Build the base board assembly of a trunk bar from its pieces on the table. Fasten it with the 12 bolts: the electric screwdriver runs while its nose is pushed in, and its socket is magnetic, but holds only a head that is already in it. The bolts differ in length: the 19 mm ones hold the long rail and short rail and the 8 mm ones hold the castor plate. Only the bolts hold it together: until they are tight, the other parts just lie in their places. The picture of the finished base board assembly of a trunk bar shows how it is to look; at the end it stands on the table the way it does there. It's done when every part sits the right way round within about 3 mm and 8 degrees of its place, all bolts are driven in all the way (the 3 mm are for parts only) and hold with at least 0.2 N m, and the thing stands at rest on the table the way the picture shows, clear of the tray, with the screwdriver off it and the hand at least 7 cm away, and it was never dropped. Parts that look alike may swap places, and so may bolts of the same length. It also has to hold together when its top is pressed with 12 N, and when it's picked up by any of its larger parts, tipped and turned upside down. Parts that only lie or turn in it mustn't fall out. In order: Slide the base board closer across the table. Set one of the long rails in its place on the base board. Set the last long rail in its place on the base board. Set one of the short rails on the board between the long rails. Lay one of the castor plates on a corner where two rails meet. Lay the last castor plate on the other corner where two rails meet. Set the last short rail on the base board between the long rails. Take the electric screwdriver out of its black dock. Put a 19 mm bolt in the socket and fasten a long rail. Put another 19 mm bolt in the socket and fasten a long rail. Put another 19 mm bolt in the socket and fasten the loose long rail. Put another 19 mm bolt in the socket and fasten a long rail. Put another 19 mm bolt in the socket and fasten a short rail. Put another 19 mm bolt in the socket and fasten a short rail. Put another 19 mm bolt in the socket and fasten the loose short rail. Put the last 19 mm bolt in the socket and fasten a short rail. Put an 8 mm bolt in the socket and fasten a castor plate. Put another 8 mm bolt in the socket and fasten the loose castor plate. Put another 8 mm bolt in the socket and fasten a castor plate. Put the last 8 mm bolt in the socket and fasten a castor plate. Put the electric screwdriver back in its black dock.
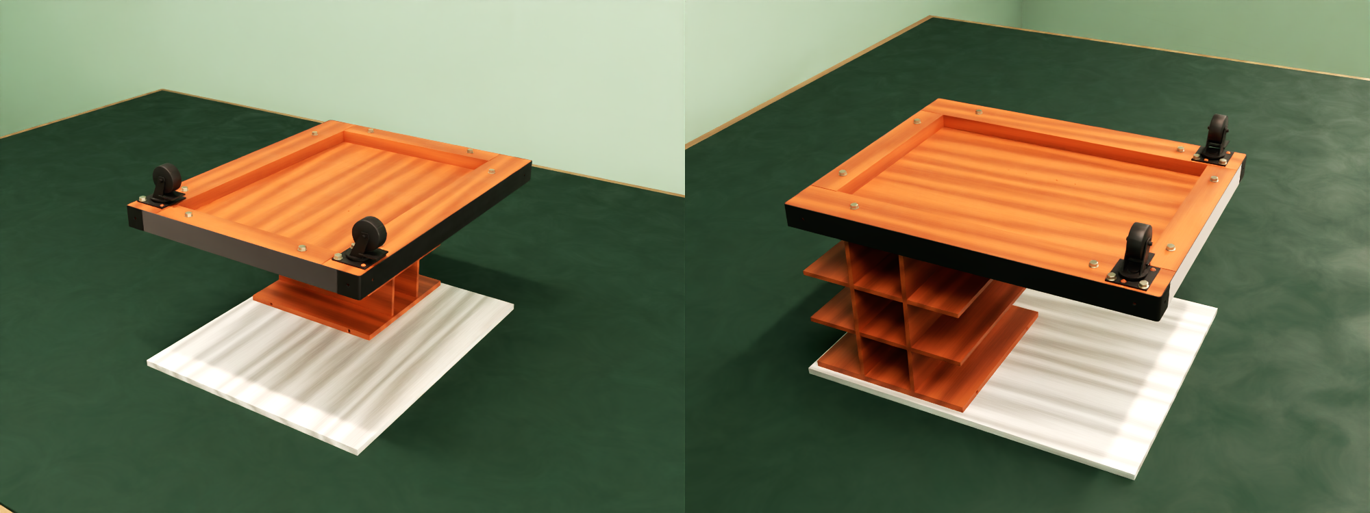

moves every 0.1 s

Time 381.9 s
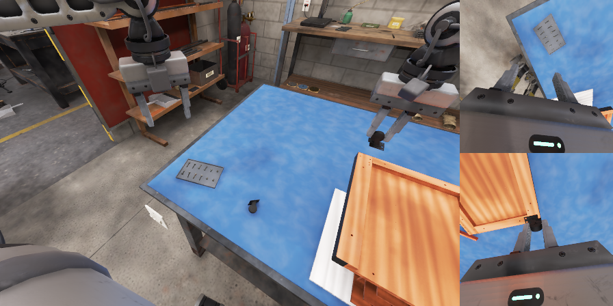C546 R588570333500600500416500555023e606521264 L468561338500600500592500539070e402510308 E522545

E471500
E442500
E421500
E422500
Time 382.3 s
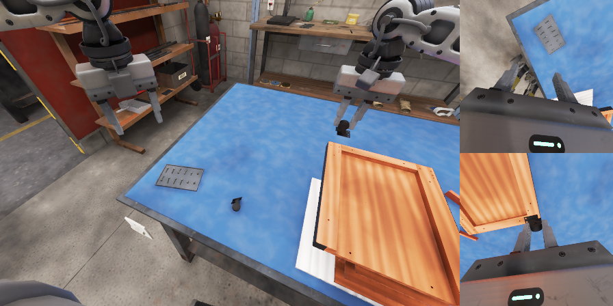C546 R567570348500600500408500538023e598521283 L448561330500600500583500555070e390510288 E511545

E444500
hold
hold
hold
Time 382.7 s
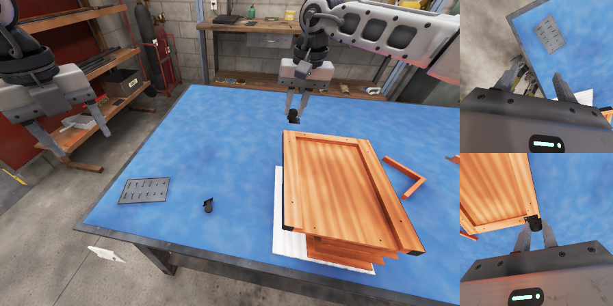C546 R544570358500600500402500520023e587521300 L431561319500600500572500570070e381510266 E500545

hold
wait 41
R500502500
R500509501
R500516503501500499500
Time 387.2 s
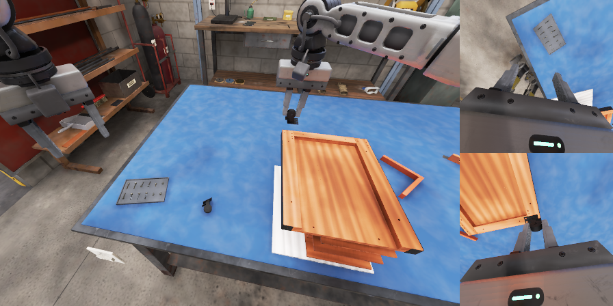C546 R543571359500600500402500519023e586522301 L430561318500600500571500570070e381510265 E500545

R501521504
R501522503
R501518502
R501512500
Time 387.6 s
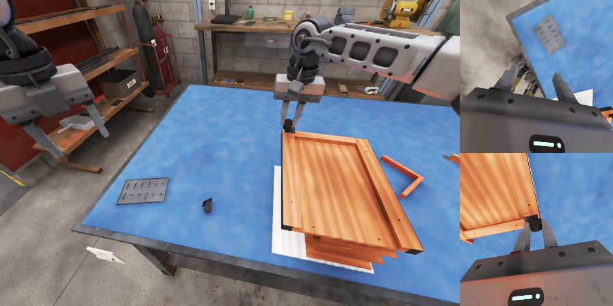C546 R544580360501600501402500519023e586525301 L430561318500600500571500570070e381510265 E500545

R500508498
R499507497
R499505498
R500504499
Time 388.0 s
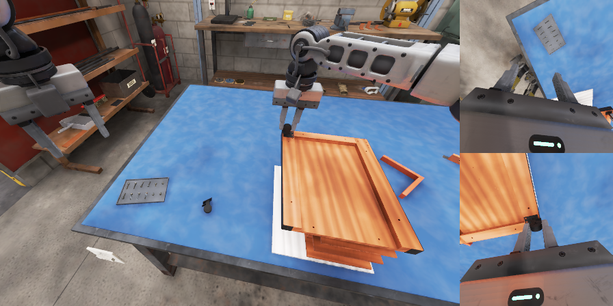C546 R544583359501600501402501519023e587527301 L430561318500600500571500570070e381510265 E500545

R500503499
hold
R499503498 L500500500
R499504498
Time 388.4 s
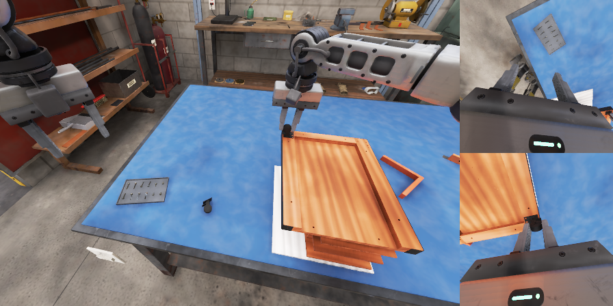C546 R543583359501600501402501519023e587527301 L430561318500600500571500570070e381510265 E500545

hold
hold
hold
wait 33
R500502500500500500515
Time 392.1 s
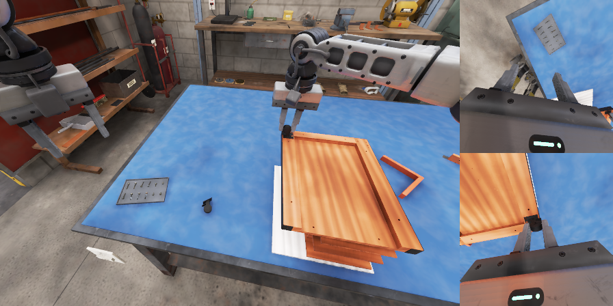C546 R543584359501600501402500519024e587527301 L430561318500600500571500570070e381510265 E500545

R500502500500500500510
hold
R500495500
R500488500500500500508
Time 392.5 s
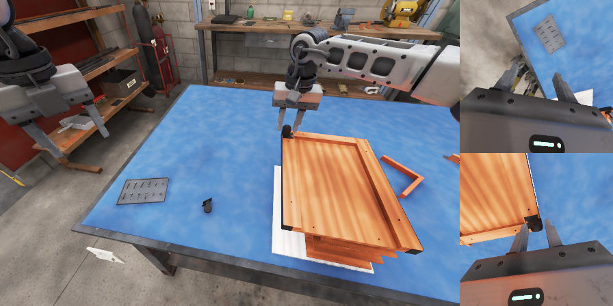C546 R543583359501600501402500519033e587527301 L430561318500600500571500570070e381510265 E500545

R499479500
R499473499500500500516
R499470499
R500470500499500501506
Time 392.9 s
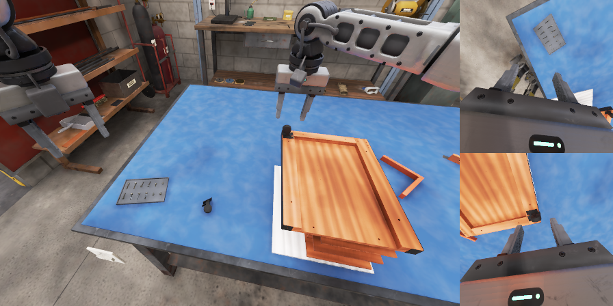C546 R543571358500600501402500519061e587522301 L430561318500600500571500570070e381510265 E500545

R499475501
R500483501
R500492500
hold
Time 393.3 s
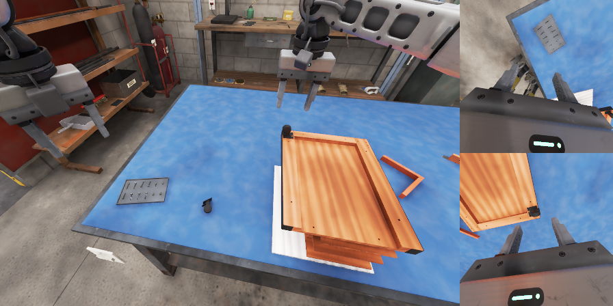C546 R543565359500600500402500519060e586519301 L430561318500600500571500570070e381510265 E500545

hold
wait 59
L502502500500500500503
L508508501501501501500
L515516502502502501496
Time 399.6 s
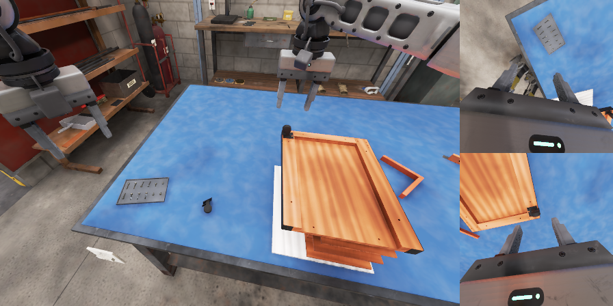C546 R543565359500600500402500519060e586519301 L431561318500600500571500570073e381510266 E500545

R500500500 L525525502503503502500
L531531502504504502500
L535533502504505502500
L536532502504505502500
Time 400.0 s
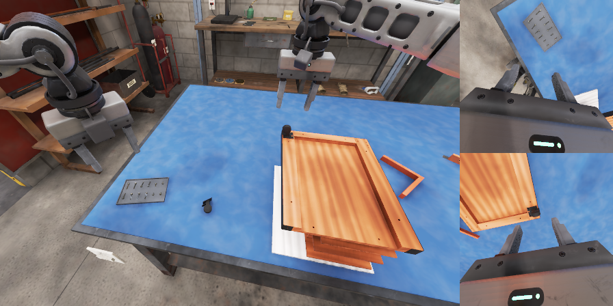C546 R543565359500600500402500519060e586519301 L444574319497600505575499566068e387509275 E500545

L536532503504505503500e526498531
L535533503504505503496
L534534504505505503500
L534534504505505502500
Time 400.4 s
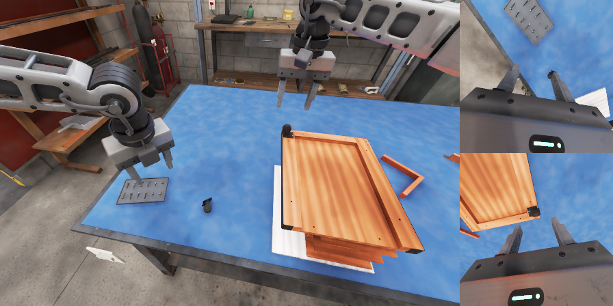C546 R543565359500600500402500519060e585519301 L458588320492599512580499560064e399510289 E500545

L533533505504505502500
L533532505504505503497
L534533504504505503500e541514526
L533533503504505503500
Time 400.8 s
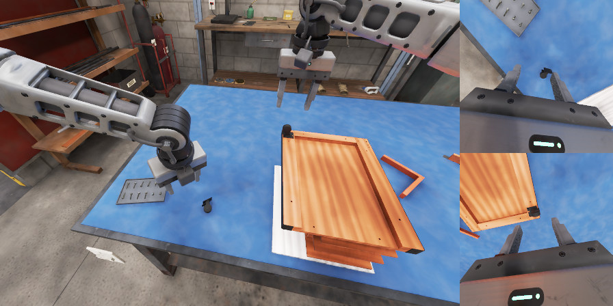C546 R543565359500600500402500519060e586519301 L473602322489598518584499554061e416516301 E500545

L529530502503504503500
L524524502503503502500
L517516503502503501500
L510510502
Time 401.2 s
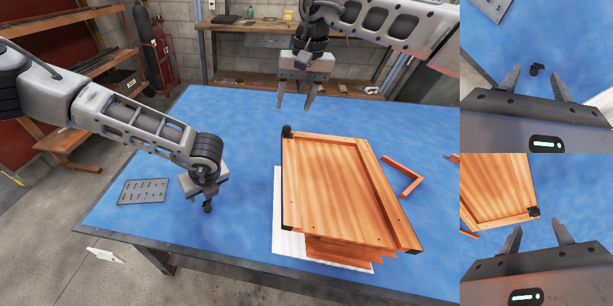C546 R543565359500600500402500519060e586519301 L483613323487597523587500549061e429523306 E500545

L504504501501501500500
L501501500
hold
L500500500
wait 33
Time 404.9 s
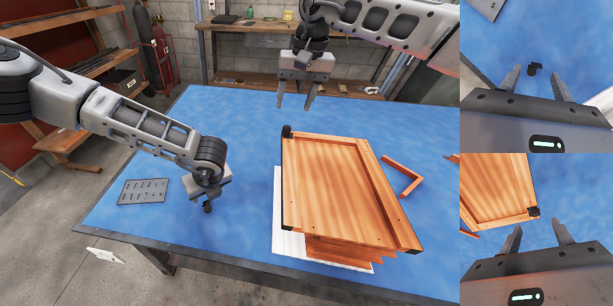C546 R543565359500600500402500519060e586519301 L484614323487596523587500549061e430524307 E500545

L500503501500500500489
L499510504
L498515506500499500484
L498517506
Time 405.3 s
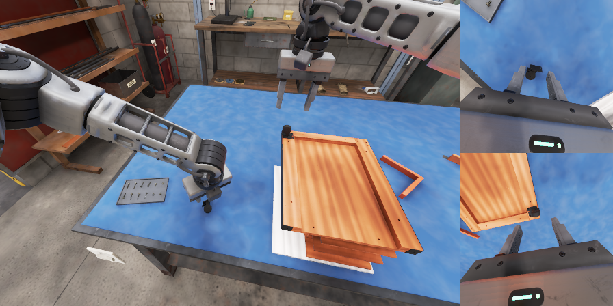C546 R543565359500600500402500519060e586519301 L484619325487596523587500550043e431526307 E500545

L499516505
L499514504e504506501
L499512503
L498512503
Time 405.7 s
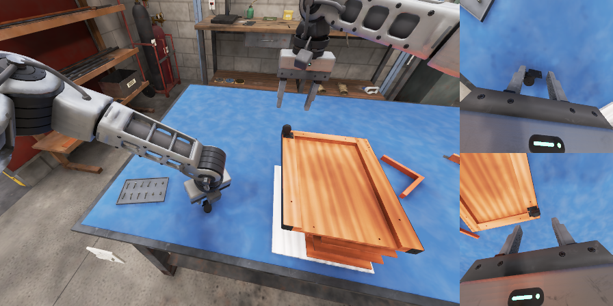C546 R543565359500600500402500520060e586519301 L484624327487596523587500549043e432529308 E500545

L497513503500500500503
L498511503
L499508502500500500496
hold
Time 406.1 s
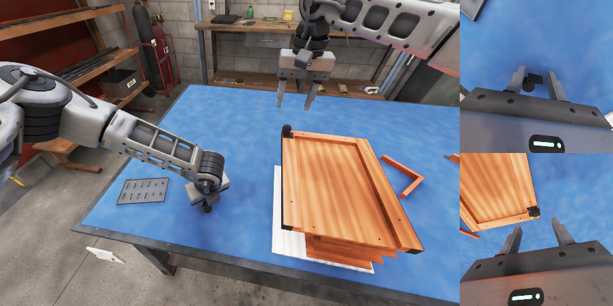C546 R543565359500600500402500519060e586519301 L483629328486596523587500550044e432533308 E500545

hold
hold
hold
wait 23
L500500500500500500460
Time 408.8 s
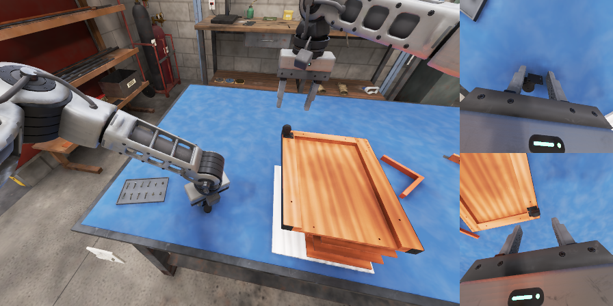C546 R543565359500600500402500519060e586519301 L483629328487596523587500549042e432533308 E500545

L500500500500500500460
L501500500500500499490
L501500500500500500490
L500500500500500500490
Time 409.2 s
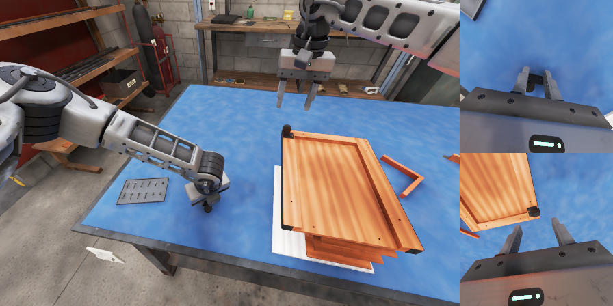C546 R543565359500600500402500519060e586519301 L483629328487596523587500550029e432533308 E500545

hold
hold
hold
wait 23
R497498498499495502500 L500494500
